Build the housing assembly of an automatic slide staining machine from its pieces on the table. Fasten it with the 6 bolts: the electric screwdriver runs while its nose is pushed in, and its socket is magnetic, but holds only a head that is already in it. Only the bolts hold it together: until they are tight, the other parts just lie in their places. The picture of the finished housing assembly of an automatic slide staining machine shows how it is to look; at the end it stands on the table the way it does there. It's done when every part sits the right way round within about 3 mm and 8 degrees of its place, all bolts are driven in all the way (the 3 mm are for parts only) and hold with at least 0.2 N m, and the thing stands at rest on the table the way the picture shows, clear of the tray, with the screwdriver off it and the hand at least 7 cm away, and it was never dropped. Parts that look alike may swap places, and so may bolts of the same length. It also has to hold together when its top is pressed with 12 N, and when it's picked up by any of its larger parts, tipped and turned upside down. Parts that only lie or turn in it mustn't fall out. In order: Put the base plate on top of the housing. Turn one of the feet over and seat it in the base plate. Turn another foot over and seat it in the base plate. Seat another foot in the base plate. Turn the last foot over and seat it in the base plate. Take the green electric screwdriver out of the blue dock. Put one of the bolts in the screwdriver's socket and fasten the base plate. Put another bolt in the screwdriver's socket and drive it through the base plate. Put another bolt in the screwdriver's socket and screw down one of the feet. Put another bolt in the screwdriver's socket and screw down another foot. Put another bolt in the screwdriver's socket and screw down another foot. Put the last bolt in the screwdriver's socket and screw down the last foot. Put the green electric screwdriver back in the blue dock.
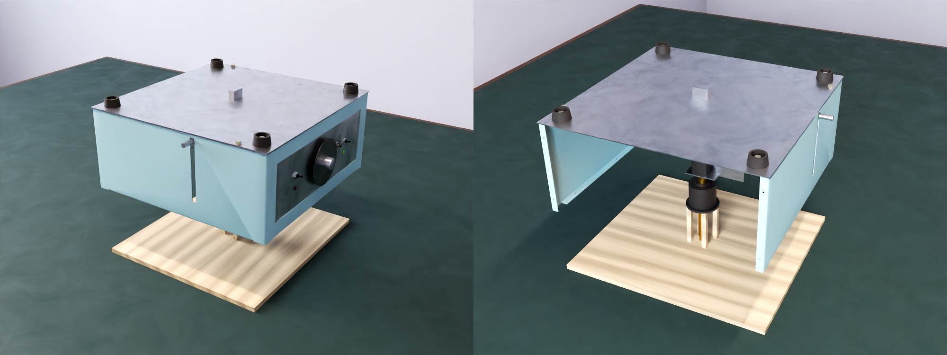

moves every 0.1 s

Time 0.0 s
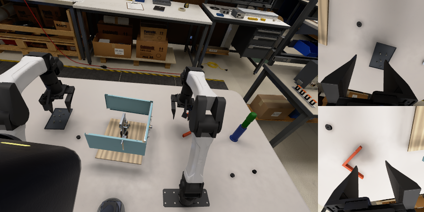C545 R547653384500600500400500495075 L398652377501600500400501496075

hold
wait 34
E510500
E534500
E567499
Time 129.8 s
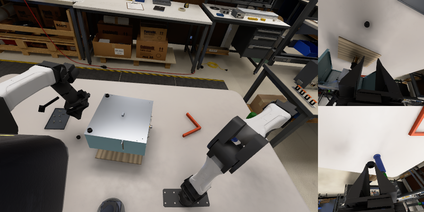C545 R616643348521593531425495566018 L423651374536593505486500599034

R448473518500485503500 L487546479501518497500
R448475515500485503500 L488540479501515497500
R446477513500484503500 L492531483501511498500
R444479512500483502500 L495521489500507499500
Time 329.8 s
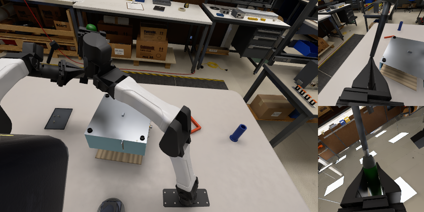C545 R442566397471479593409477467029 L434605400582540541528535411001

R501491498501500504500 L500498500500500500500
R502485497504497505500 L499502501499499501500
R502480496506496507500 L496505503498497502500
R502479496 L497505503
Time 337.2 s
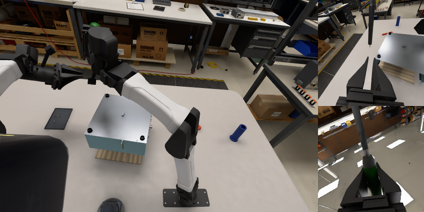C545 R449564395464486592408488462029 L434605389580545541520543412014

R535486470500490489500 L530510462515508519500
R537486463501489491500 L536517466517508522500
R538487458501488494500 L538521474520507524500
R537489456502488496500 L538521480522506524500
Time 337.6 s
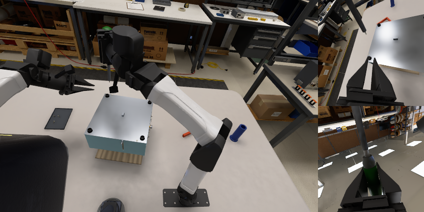C545 R463563382449495586414501449029 L448612378568558544496564423014

R536494456502488497500 L538520486524504523500
R534498455503488498500 L538518490525502521500
R533502454503489500500 L540513492527500519500
R533505455504489501500 L541508492529498516500
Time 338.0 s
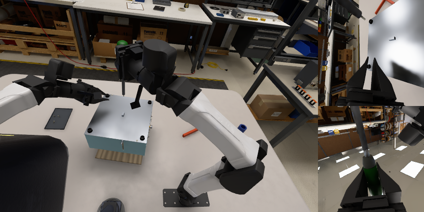C545 R475566368438498578422506438029 L460618375555560559475578443014

R533509456504489502500 L542502490530496512500
R531512457504489503500 L543498487530494508500
R531515458505490504500 L543494482529492504500
R530517460505490506500 L543493477528490500500
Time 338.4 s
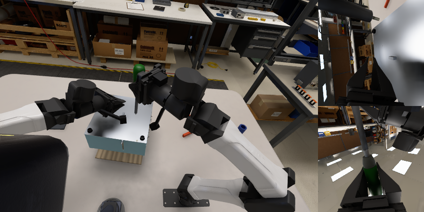C545 R489576350427497568432508427029 L479618370541536584466591477014

R527519462506490508500 L537494472524488496500
R522520466506491510500 L530497467520488493500
R517517474506494511500 L519500470514489493500
R512510482506496511500 L511502475509492495500
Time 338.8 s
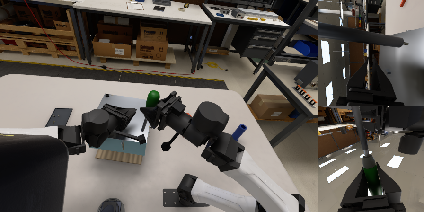C545 R498587339421490560439506421029 L489617359529513595475597495014

R506504490505498509500 L505501485505495497500
R503497495
R502491498504499506500
hold
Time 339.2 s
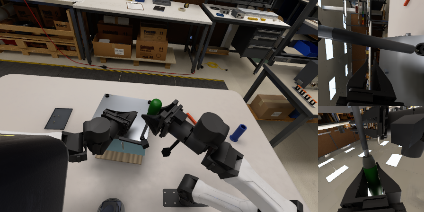C545 R499591337420488559440505420029 L490617357527509596476597497014

R500486499 L500501500
hold
hold
hold
hold
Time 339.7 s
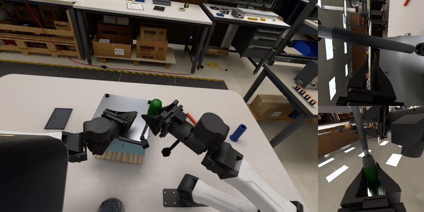C545 R499592337420488559440505420029 L490617356527509596476597497014

hold
hold
hold
hold
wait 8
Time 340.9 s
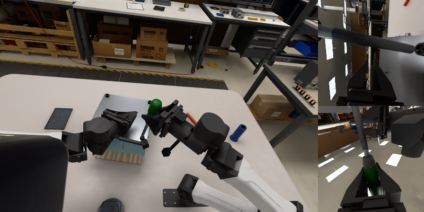C545 R499592337420488559440505420029 L490617356527509596476597497014

hold
hold
hold
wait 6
R500486500504500505500
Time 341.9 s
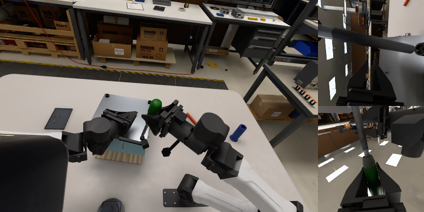C545 R499592337420488559440505420029 L490617356527509596476597497014

R499487501
R499488501
R500489500
R501489499
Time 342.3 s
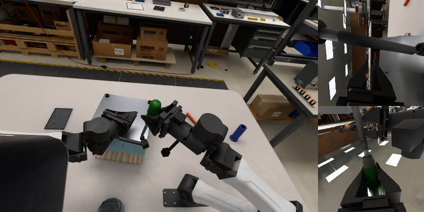C545 R499592338420488559440505420029 L490617356527509596476597497014

R500489498
R500489499
R500490499503500504500
R501491500504500503500
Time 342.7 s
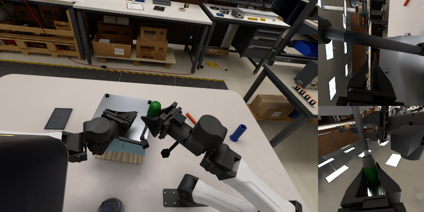C545 R499594337420488559440506420029 L490617356527509596476597497014

R502491501505501502500
R501491500503500502500
R501491500502500503500
R501491499500500504500
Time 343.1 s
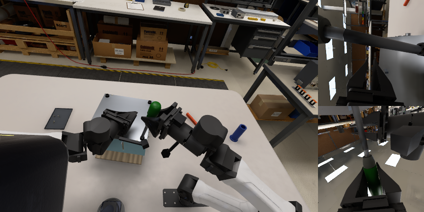C545 R499594337420488559440506420029 L490617356527509596476597497014

R501491499500500505500
R501492499501500504500
R501492499503500503500
R501491500504500501500
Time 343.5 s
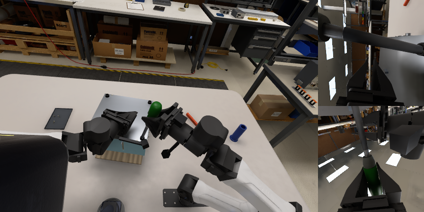C545 R499594337420488559440505420029 L490617356527509596476597497014

R502491501505501500500
R501491500504500502500
R501491500502500504500
R501491499500500505500
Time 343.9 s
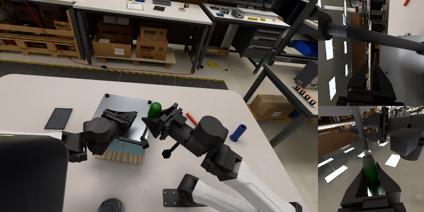C545 R499594337420488559440507420029 L490617356527509596476597497014

R501489498500500506500
R501488499501500505500
R501488500504500503500
R501488500505500502500
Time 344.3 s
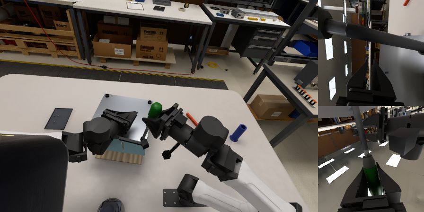C545 R500595337420489559440505420029 L490617356527509596476597497014

R502488501506501502500
R501488500504500503500
R500488500502500504500
R496488501499500503500
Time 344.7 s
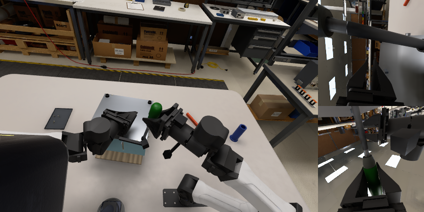C545 R500595337420489559440507420029 L490617356527509596476597497014

R493487505497500500500
R490488508497500497500
R489489509498499496500
R490489509498500497500
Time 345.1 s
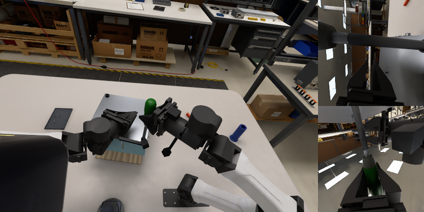C545 R496595339419501559441506419029 L490617356527509596476597497014

R491488507499500498500
R493489505500500500500
hold
R498489502502500503500
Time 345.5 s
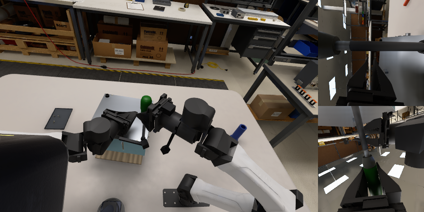C545 R495595340420506559441506419029 L490617356527509596476597497014

hold
hold
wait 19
R499490501504500503500
hold
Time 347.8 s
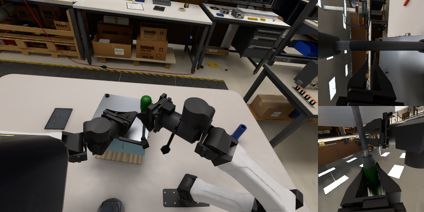C545 R495595341420507559441507419029 L490617356527509596476597497014

R498491502503500503500
R498492501502500504500
R498491500501500505500
R498491501
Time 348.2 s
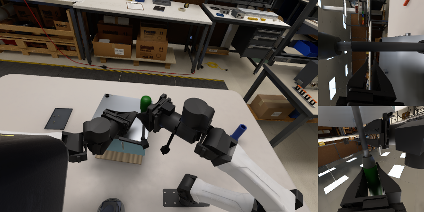C545 R494595341420507559441506419029 L490617356527509596476597497014

hold
R499492501503500503500
R499492501504500502500
hold
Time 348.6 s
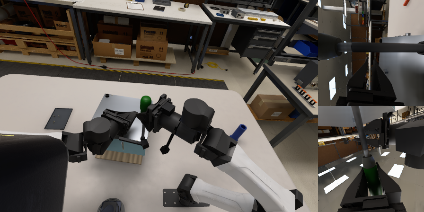C545 R494595341419506559441506419029 L490617356527509596476597497014

hold
R499493501501500503500
R499493501501501504500
R499493500500500504500
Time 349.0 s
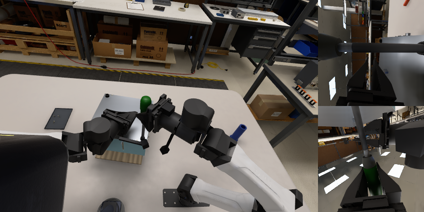C545 R494595341420506559441506419029 L490617356527509596476597497014

R499494501501500503500
R498494501502500502500
R499493501
R499492501503500503500
hold
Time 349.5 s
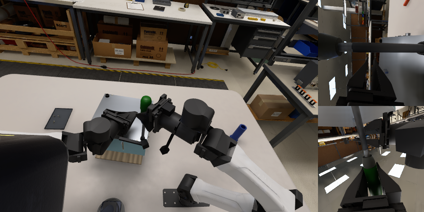C545 R494595341420506559441506419029 L490617356527509596476597497014

R499492501
hold
hold
hold
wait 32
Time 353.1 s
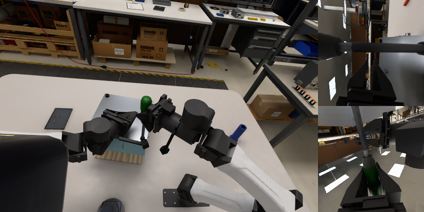C545 R494596341420506559441506420029 L490617356527509596476597497014

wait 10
R499497500501500501500 L497498501500501501500
R500506500498500498500 L493496503499503503500
R502515500496500494500 L486493504498505506500
R503525497493500491500 L476491507496508510500
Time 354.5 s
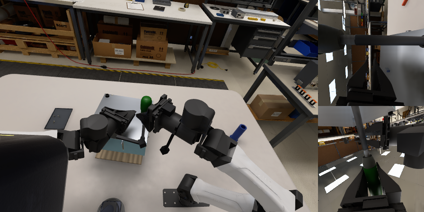C545 R494596341420507559441506420029 L488616357530512595473596497014

R506535495491500488500 L467492508495510513500
R509544494488500484500 L461496509493511516500
R510548492487500483500 L457502510491509517500
R510547492487500483500 L456507510489507518500
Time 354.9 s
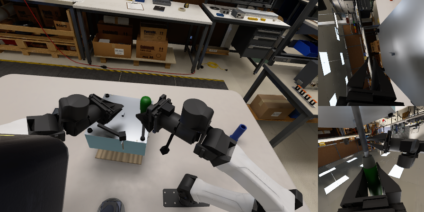C545 R494598341420509559441506419029 L476613360537523590458590494014

R511546493 L457511511488504518500
L458513513487503518500
L459515516486501517500
R511546493 L460516520486499516500
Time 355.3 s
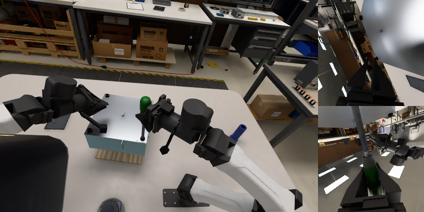C545 R494598341420509559441506419029 L460617364534546582438577483014

L460518523485498515500
L459519525484497515500
R511546492 L458520526483496514500
L457522527483496512500
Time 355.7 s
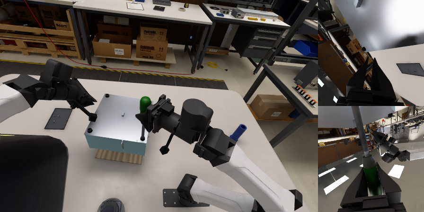C545 R494598341420509559442506419029 L443625373519569569425556464014

L456523527483495511500
L456525526483495509500
L456526526483495508500
L456527525483495507500
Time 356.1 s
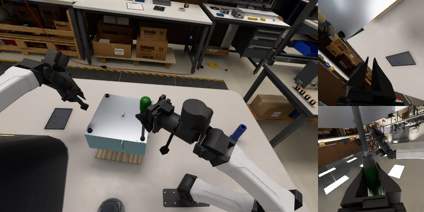C545 R493598341420509559442506419029 L428633382507583555423540451014

L456529525484496506500
L456531522485496505500
L456532519485496504500
L455533516485496503500
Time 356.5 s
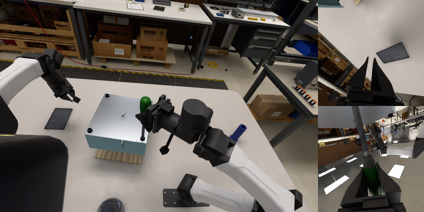C545 R493598341420509559442506419029 L409645391498594535424521438014

L455534512486496502500
R512546492 L456536509486496502500
L456537507486497501500
L455537505486497501500
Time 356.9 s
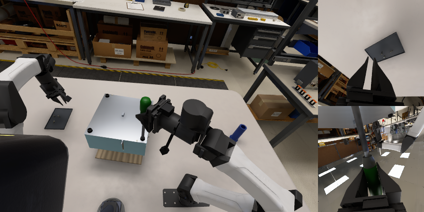C545 R494599341420509559442506419029 L392658394495598517427508432014

L455537502487497500500
R512546493 L457537499488497500500
L465533497490498499500
L474525496492498499500
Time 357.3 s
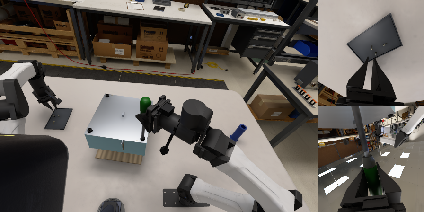C545 R494599341420509559441506419029 L377672394495600502430498429014

L484515497
R511546493 L492507499
L497502500499500500500
hold
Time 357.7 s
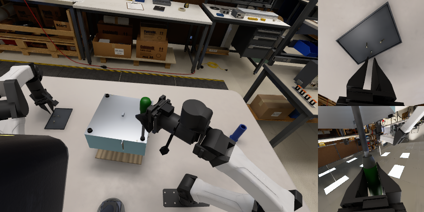C545 R494599341420509559442506419029 L373676393496600498431496428014

hold
hold
hold
R511546493
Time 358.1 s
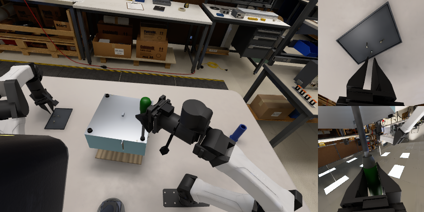C545 R494599341420510559441506419029 L373676393496600498431496428014

hold
hold
hold
hold
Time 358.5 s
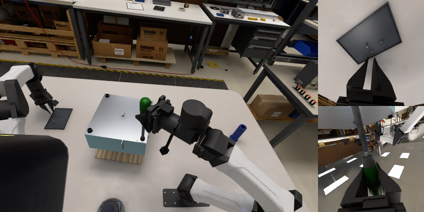C545 R494599341420510559442506419029 L373676393496600498431496428014

R510538494490501486500
R507526496493501491500
R505515498496501495500
R502504500498501498500
